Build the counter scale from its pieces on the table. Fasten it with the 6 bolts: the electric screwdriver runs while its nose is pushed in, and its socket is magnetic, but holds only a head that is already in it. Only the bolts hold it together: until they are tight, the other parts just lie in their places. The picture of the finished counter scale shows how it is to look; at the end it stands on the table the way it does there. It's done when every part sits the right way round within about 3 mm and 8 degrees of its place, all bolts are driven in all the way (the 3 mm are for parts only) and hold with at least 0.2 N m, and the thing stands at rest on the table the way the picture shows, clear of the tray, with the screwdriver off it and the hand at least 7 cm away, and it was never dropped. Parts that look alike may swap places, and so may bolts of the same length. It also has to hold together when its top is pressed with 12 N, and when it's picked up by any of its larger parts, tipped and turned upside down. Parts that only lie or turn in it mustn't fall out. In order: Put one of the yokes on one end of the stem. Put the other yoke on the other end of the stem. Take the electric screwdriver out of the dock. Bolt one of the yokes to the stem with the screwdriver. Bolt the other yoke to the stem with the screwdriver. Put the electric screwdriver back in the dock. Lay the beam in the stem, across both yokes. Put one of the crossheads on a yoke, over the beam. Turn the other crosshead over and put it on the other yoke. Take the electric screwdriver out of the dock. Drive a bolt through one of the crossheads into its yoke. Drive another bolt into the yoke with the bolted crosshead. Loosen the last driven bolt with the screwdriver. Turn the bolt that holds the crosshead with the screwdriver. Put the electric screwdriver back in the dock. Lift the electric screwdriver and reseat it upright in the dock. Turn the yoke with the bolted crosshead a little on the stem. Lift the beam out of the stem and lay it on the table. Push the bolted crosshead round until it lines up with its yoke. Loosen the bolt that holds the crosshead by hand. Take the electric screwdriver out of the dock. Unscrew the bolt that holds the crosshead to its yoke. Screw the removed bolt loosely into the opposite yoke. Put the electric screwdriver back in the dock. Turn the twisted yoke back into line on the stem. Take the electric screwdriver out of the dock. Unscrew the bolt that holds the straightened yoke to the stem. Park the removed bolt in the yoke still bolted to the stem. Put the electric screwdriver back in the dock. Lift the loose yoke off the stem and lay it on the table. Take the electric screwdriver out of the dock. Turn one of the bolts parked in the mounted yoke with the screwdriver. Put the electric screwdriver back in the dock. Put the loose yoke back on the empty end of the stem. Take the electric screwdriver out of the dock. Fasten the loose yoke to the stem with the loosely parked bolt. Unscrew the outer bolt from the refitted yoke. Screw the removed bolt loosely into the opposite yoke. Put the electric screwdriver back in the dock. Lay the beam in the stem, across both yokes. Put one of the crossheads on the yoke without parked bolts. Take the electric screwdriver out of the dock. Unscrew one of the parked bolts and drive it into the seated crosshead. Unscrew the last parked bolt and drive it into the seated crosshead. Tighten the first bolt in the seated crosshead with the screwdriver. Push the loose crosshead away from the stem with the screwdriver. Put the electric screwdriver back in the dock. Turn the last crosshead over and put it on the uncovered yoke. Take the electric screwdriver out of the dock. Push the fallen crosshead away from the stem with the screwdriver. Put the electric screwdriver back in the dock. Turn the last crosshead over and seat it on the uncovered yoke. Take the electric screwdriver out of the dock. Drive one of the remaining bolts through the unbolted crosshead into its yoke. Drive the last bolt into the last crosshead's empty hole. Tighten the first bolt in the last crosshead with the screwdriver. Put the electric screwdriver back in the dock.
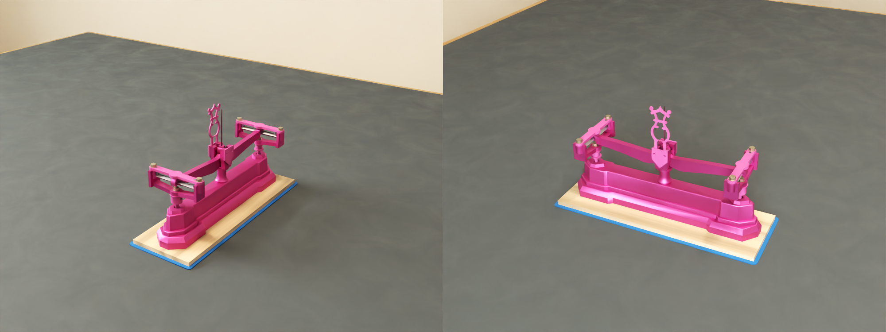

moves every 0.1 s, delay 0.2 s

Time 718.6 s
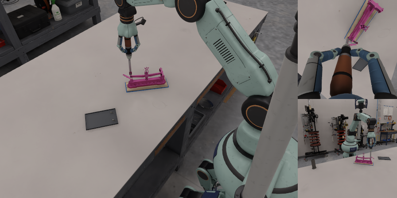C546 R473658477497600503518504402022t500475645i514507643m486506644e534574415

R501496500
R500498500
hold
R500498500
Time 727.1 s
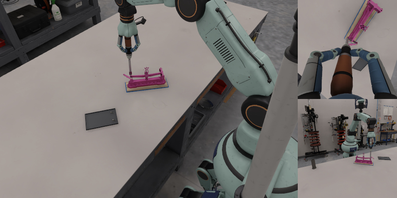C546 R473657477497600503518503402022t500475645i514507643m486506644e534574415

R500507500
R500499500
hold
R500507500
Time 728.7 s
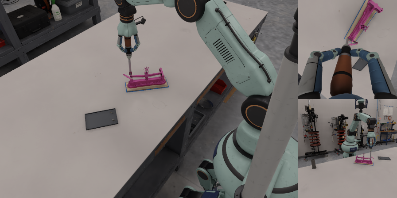C546 R473657477497600503518503402022t500475645i514507643m486506644e534574415

R500504499m524480479
R501509499
R501506500
R501498500
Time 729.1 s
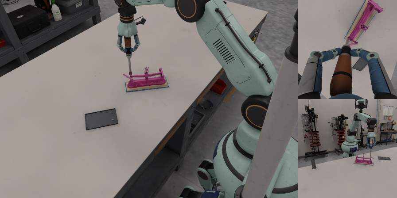C546 R473658477497600503518504402022t500475645i514507643m486506644e534574415

R500500500
R500509500
R500506499
R500497500m524480480
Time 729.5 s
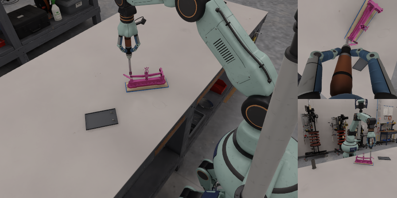C546 R473658477497600503518504402022t500475645i514507643m486506644e534574415

R500495500
hold
hold
hold
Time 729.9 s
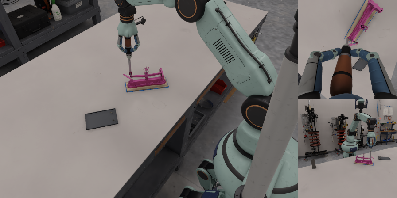C546 R473657477497600503518503402022t500475645i514507643m486506644e534574415

hold
hold
hold
hold
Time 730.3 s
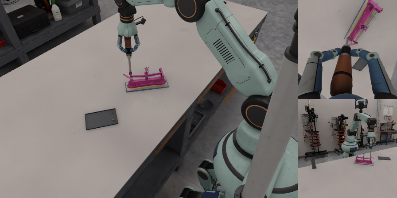C546 R473657477497600503518503402022t500475645i514507643m486506644e534574415

R500499500
R500500500
R500504500
R500509500
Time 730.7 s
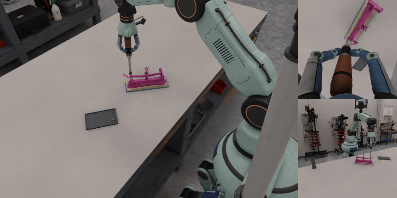C546 R472657477497600503518503402022t500475645i514507643m486506644e534574415

R500507500
R500499499
hold
R500507500
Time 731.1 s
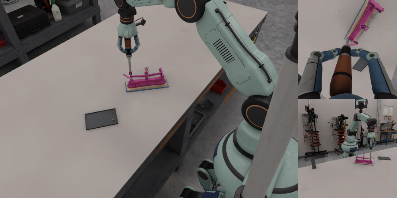C546 R472658477497600503518504402022t500475645i514507643m486506644e534574415

hold
R501499500
R501495500
R500498500
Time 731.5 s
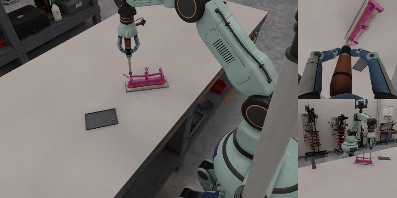C546 R472658477497600503518504402022t500475645i514507643m486506644e534574415

hold
hold
Ri476480481
hold
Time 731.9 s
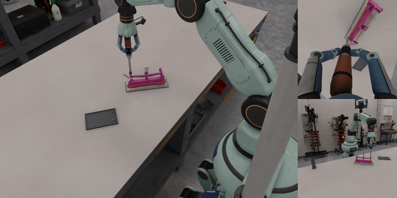C546 R472657477497600503518503402022t500475645i514507643m486506644e534574415

hold
Ri476480480
hold
R500501500
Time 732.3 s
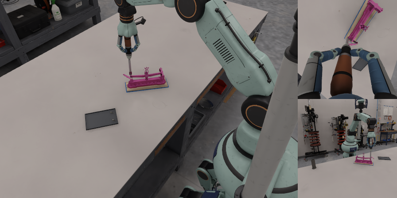C546 R473657477497600503518503402022t500475645i514507644m486506644e534574415

R500505500
R501510500
R501507500
R500498500
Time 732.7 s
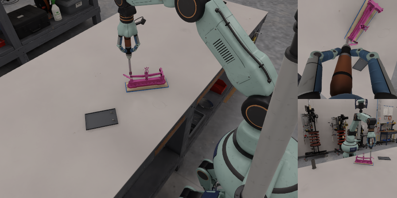C546 R473658477497600503518504402022t500475645i514507643m486506644e534574415

R500500500
R500508500
R500507500
R500498500
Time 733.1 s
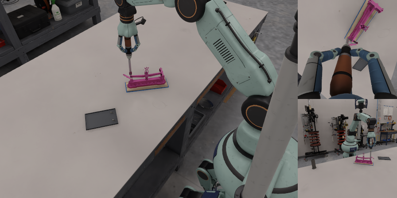C546 R473658477497600503518504402022t500475645i514507643m486507644e534574415

R500495500i475481481
Ri474482480m522479480
hold
hold
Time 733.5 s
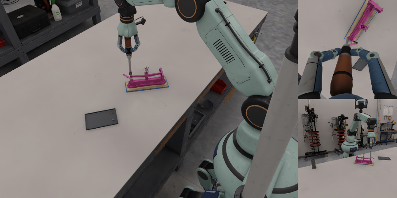C546 R473658477497600503518503402022t500475645i515507644m487507644e534574415

hold
hold
hold
hold
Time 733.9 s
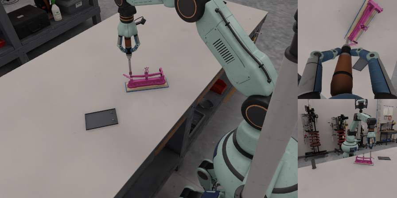C546 R473658477497600503518503402022t500475645i515507644m486507644e534574415

hold
R500500500m522479480
R499502500
R499507499
